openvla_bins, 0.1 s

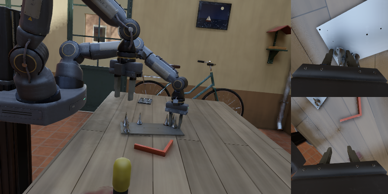R -77 -5 770, -10 97 23, 85 20 -48, 48. L 154 149 1142, -9 97 23, -93 -16 34, 39. Base. Camera 415, 9 -97 -23

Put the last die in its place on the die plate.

128 128 127 128 128 128 134 128 127 128 128 128 128 109 128 128 128
